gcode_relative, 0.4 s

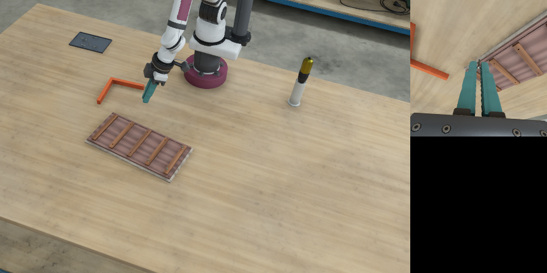R 313 -116 863, 13 -32 -94, 85 52 -6, 6. Camera 1196 291 1781, -65 -14 -75, -31 95 9

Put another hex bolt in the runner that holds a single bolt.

G91 G1 X51.2 Y67.3 Z-17.5 A-13.8 B-7.8 C-0.6 S0.3
